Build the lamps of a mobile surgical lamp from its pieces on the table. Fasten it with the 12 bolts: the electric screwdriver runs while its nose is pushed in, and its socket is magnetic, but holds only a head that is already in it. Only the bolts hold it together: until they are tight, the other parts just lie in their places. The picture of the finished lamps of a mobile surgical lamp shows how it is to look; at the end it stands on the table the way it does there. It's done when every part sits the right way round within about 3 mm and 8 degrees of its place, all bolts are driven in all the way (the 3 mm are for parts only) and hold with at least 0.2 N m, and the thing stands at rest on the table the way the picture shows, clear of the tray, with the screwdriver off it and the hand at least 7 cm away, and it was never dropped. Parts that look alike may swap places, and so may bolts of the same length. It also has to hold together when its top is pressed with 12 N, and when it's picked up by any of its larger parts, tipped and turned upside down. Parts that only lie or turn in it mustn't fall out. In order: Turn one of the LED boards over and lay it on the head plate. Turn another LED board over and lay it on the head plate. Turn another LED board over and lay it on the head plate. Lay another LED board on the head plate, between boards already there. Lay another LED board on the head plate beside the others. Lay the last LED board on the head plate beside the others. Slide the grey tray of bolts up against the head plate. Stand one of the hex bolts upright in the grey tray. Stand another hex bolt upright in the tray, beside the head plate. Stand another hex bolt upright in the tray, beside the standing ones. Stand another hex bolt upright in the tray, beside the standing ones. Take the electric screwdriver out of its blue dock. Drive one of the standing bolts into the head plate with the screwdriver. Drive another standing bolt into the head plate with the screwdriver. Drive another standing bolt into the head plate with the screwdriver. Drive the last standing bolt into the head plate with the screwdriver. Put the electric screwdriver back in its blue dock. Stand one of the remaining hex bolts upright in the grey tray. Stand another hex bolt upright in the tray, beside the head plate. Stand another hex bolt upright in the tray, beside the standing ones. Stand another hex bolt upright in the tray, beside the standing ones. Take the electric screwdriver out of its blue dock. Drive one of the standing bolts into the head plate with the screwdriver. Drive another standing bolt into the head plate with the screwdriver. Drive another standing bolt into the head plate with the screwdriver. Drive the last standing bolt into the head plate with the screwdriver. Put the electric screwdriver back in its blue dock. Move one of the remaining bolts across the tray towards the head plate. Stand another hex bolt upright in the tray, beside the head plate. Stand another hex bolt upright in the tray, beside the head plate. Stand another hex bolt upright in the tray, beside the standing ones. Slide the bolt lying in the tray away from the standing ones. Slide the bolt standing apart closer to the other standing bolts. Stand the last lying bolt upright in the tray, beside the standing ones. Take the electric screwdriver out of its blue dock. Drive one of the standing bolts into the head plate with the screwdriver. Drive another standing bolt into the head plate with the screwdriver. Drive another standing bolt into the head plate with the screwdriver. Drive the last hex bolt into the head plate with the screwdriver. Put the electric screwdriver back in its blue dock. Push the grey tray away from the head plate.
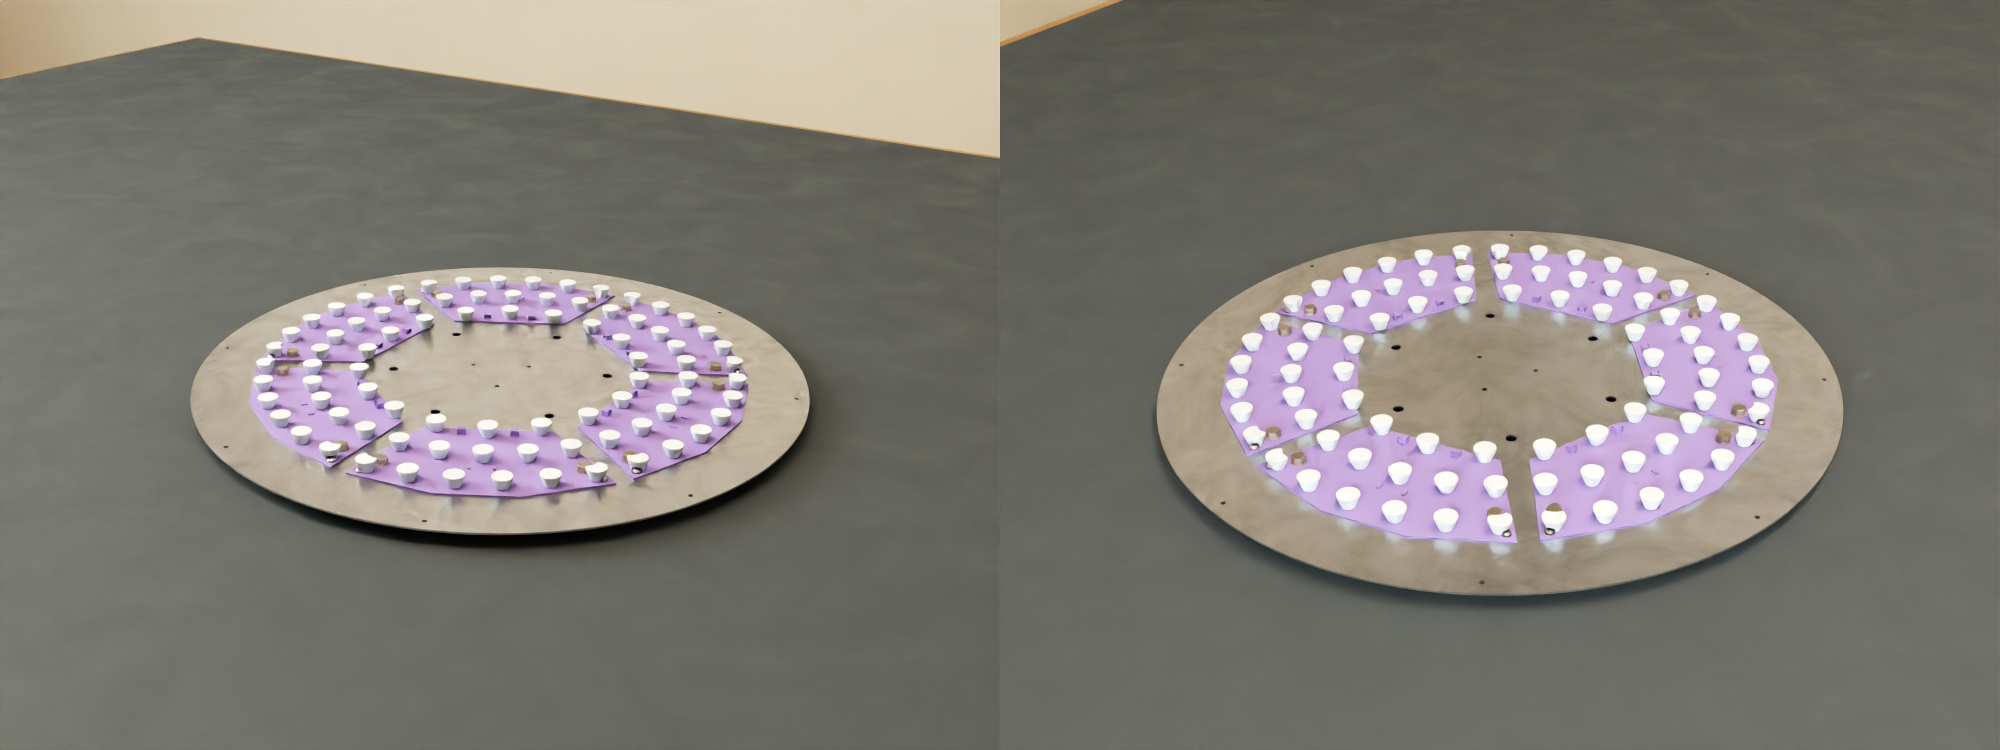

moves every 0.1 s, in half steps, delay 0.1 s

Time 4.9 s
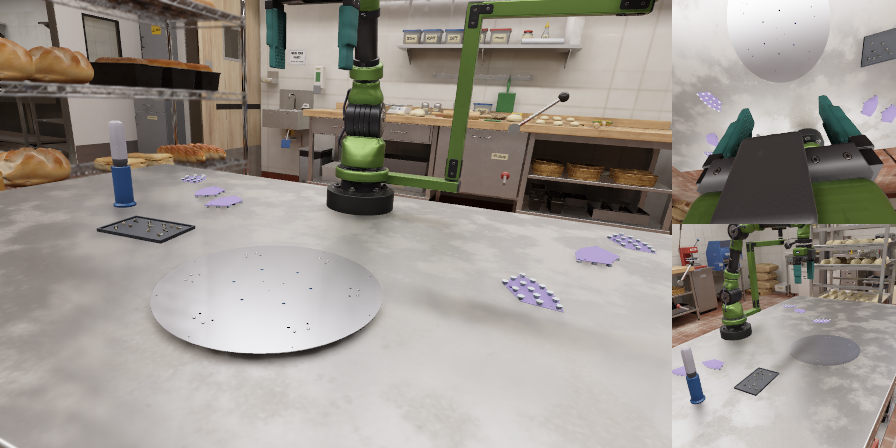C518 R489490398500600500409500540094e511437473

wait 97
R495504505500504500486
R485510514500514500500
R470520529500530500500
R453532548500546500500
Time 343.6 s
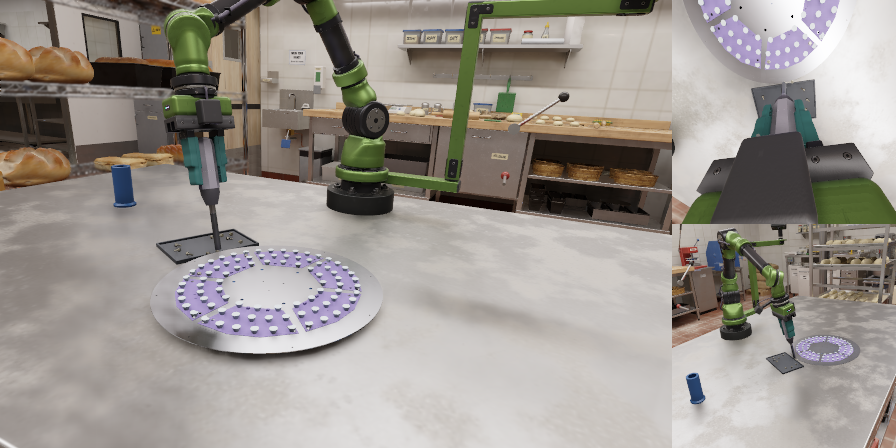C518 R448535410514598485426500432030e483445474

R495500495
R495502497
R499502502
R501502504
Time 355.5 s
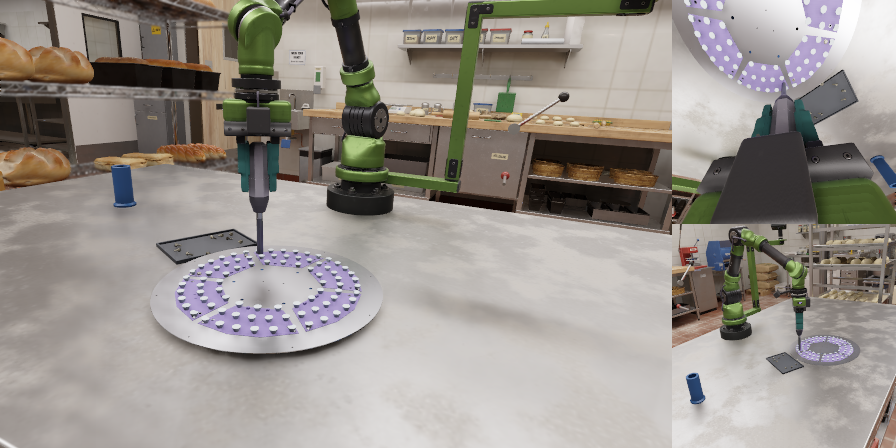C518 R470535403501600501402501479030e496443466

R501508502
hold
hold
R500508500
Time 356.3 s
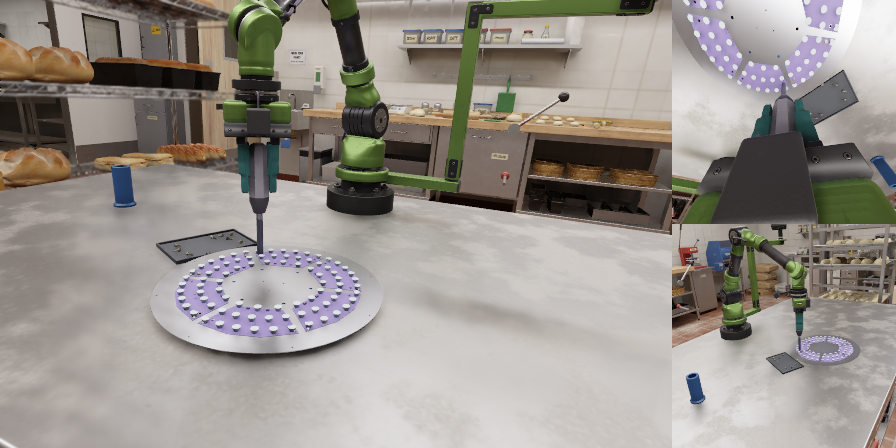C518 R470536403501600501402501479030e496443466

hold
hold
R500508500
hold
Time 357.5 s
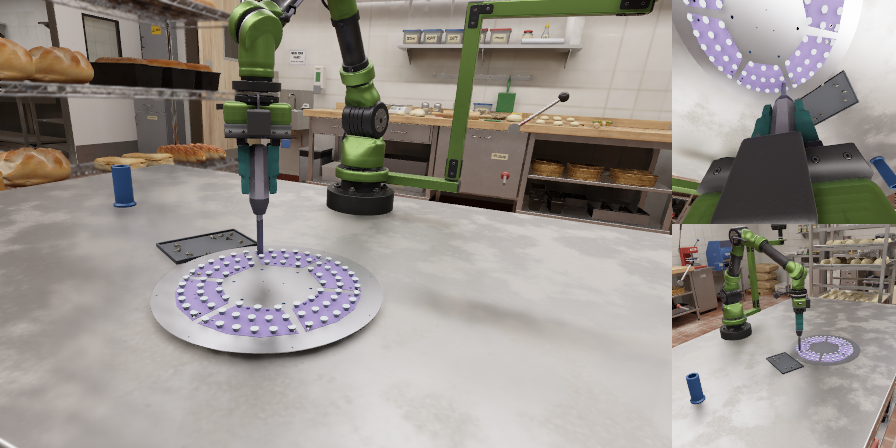C518 R470536403501600501402501478030e496443466

hold
R500508500
hold
hold
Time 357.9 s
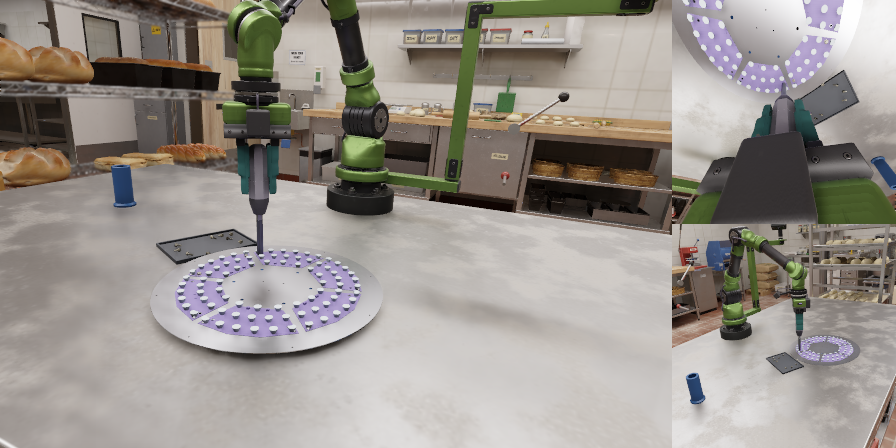C518 R470536403501600501402501479030e496443466

hold
hold
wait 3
R499490502
R499462502
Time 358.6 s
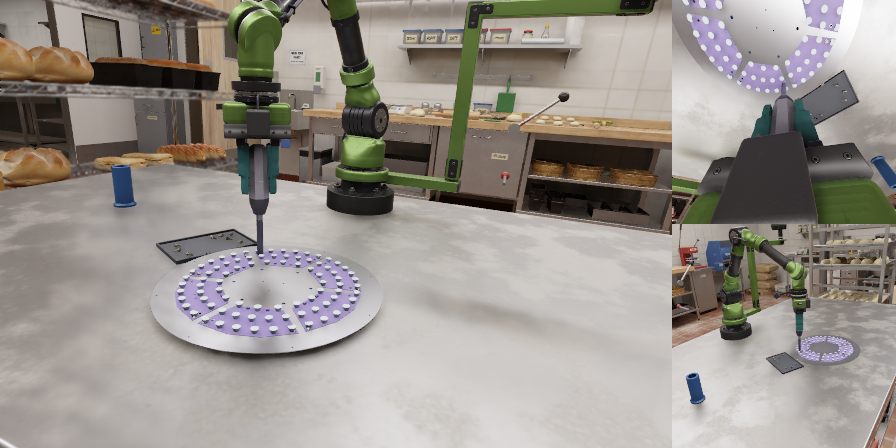C518 R470536403501600501402501479030e496443466

R499458502
hold
hold
R499498498
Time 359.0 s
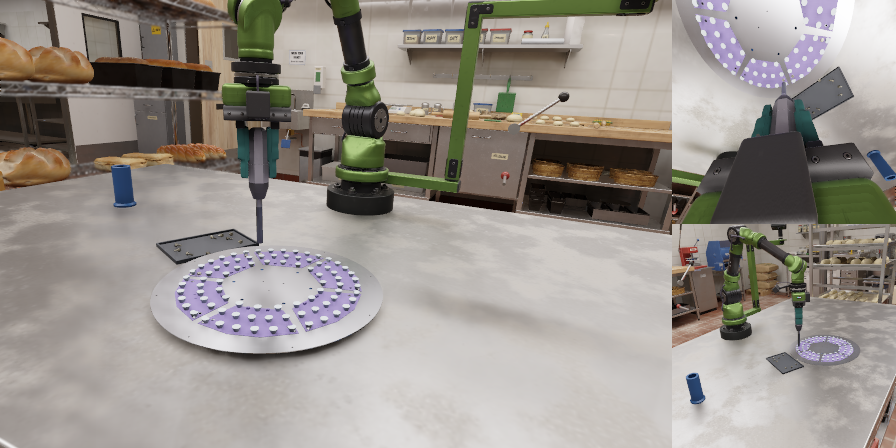C518 R470530403501600501402501479030e497441468

hold
hold
hold
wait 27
R486496502496490499500
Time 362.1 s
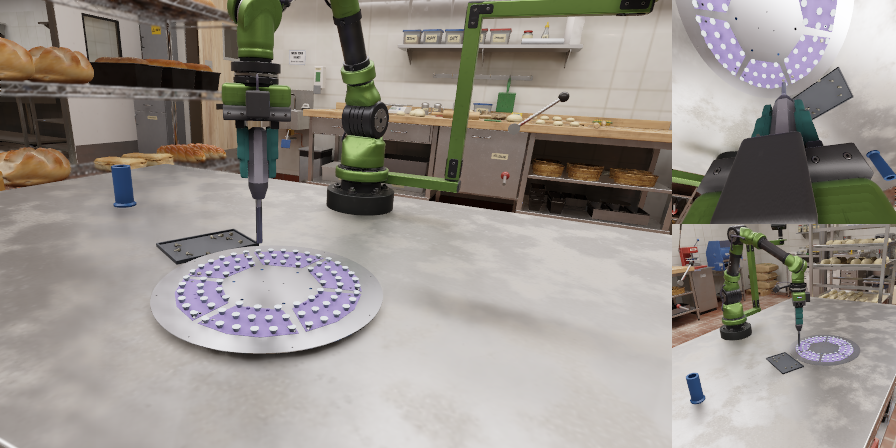C518 R470530403501600501402501479030e497441468

R468494504491476498500
R444496507486458495500
R425498508483444492500
R416500510481438491500
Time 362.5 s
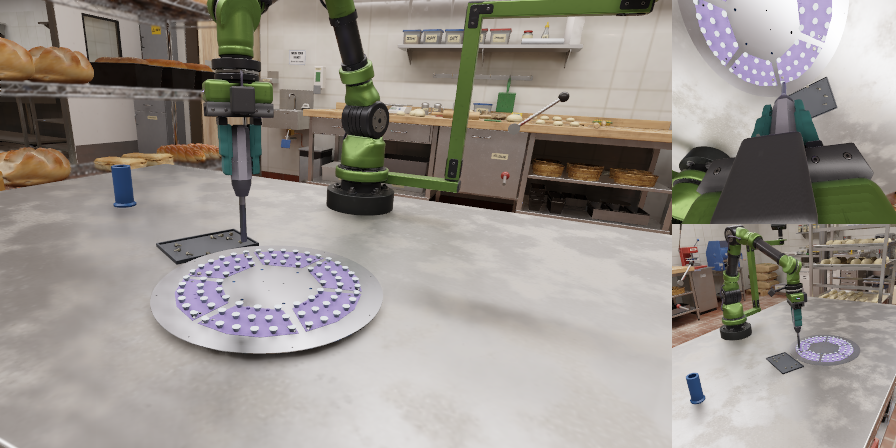C518 R458529404505600492413501451030e492442470

R418504510481438491500
R442512507488454493500
R473522501495476495500
R493518498498490499500
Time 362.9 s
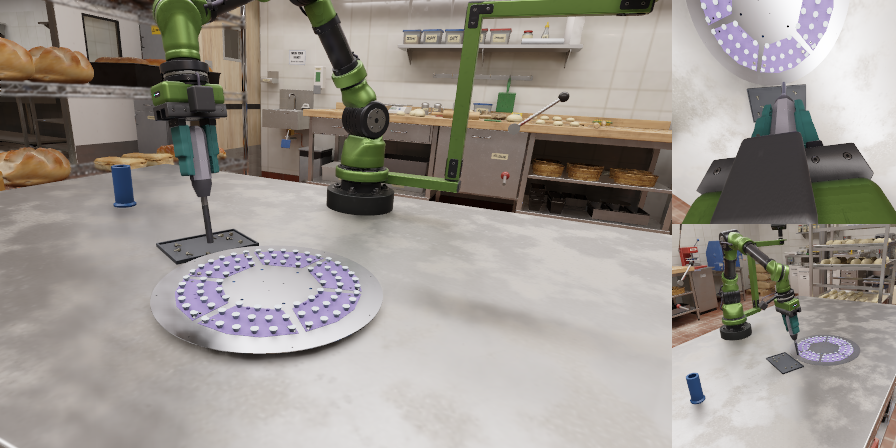C518 R446531405515598486432500426030e482446471

hold
hold
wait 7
R498500501
R495502503
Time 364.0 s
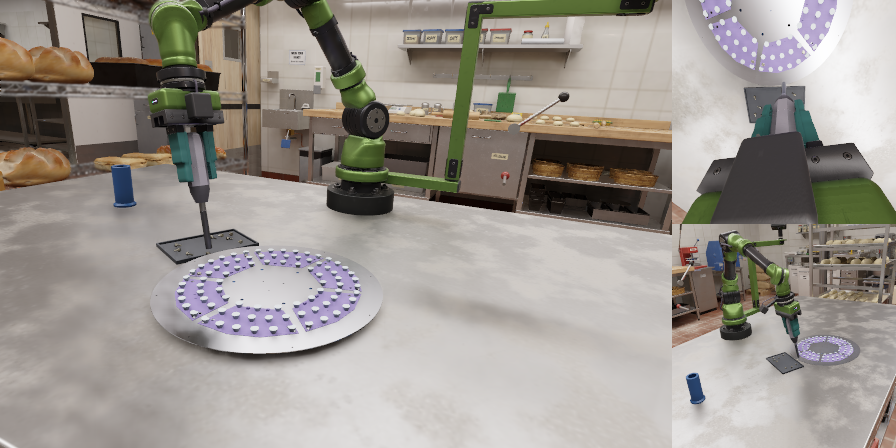C518 R446533405515598486434499425030e480447471

R493504506502500499500
R493504506
R495504503
R498506501
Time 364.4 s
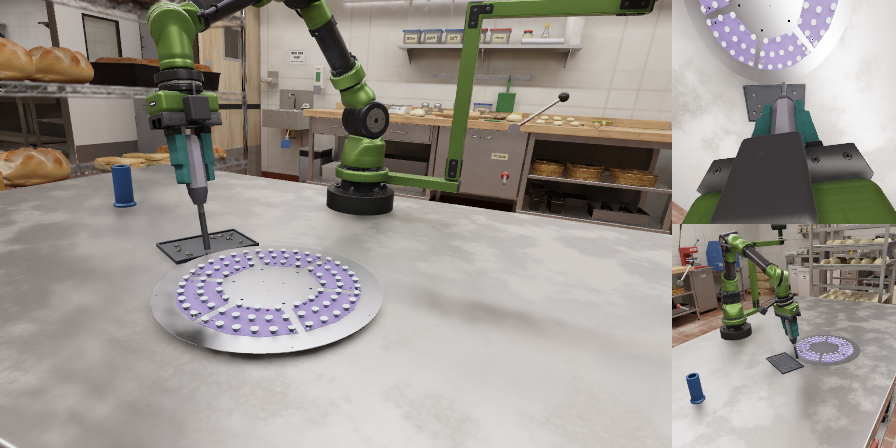C518 R445534406515598487434500425030e480448471

hold
R501504498
hold
R502502499
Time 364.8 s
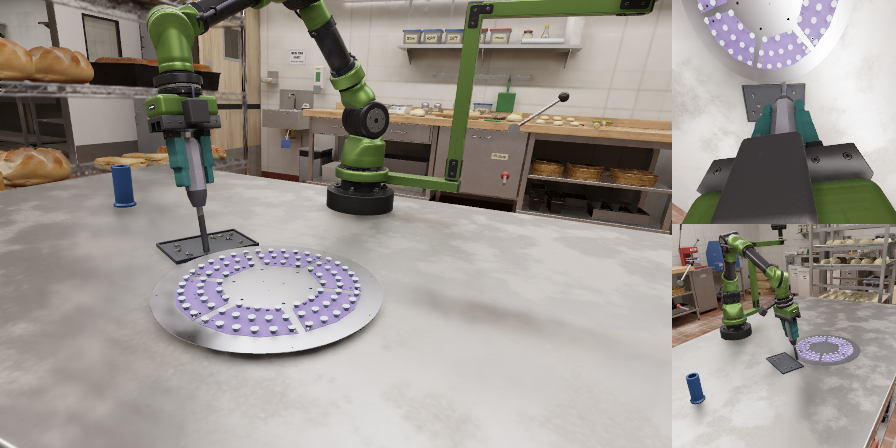C518 R444535406515598487434500425030e479448470

R500498500
hold
hold
hold
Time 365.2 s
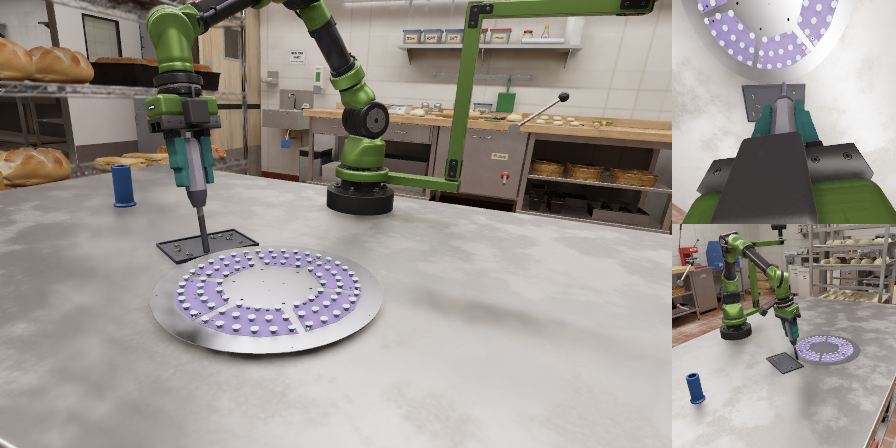C518 R444535406515598487434500425030e479448470

hold
hold
hold
hold
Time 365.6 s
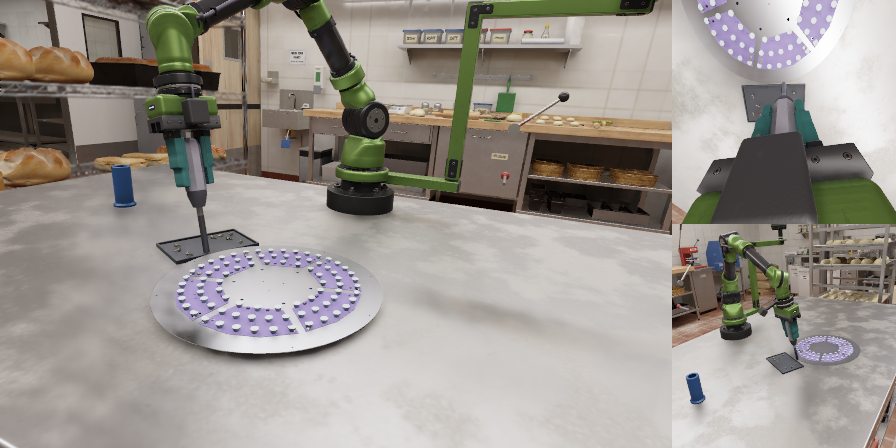C518 R444535406515598487434500425030e479448470

hold
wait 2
R502500501
R503502503
R504502501
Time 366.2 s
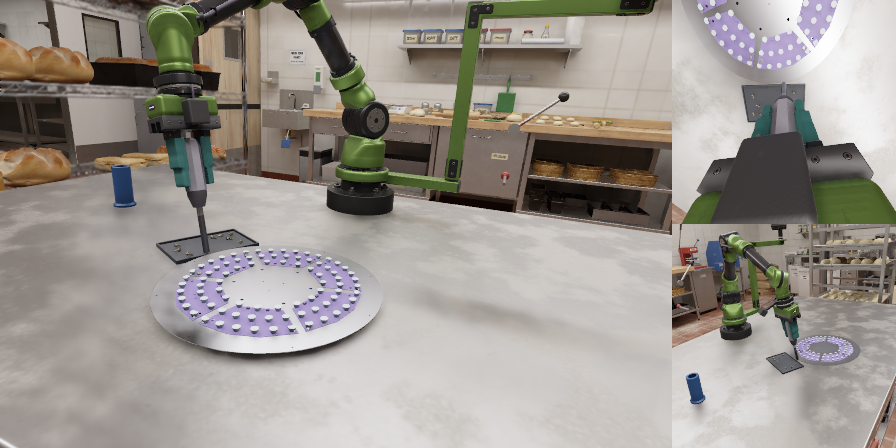C518 R445535406515598487434500425030e479448470

R503502497
R501502496
R499500496
R497502497
